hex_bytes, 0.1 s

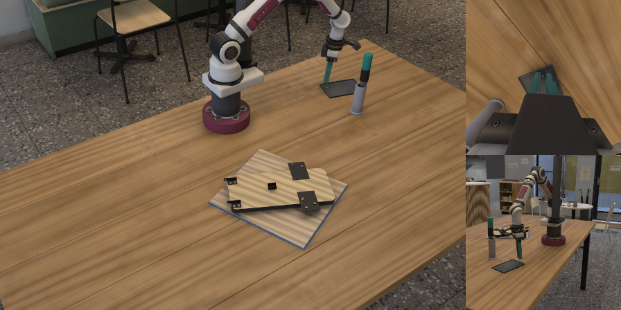R 353 1000 1604, -8 100 1, 19 0 98, 11. Camera 1045, 0 65 76, 100 0 0

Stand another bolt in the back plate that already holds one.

803801807800800800DCD
